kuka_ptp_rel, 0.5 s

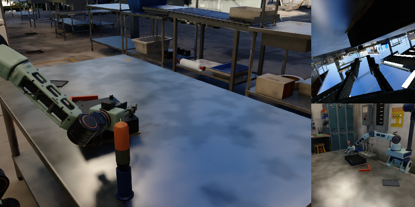R joints 65 75 9 55 73 83 53, 580 -413 116, 83 53 -15, -53 84 4, 28. Torso joints 282. Base. Camera 83 -1257 532, 55 74 -38, 80 -59 -1

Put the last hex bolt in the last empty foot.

PTP_REL {A1 0.66, A2 -0.43, A3 -0.22, A4 -0.87, A5 -0.37, A6 1.03, A7 1.14}
GRIP(28.2)
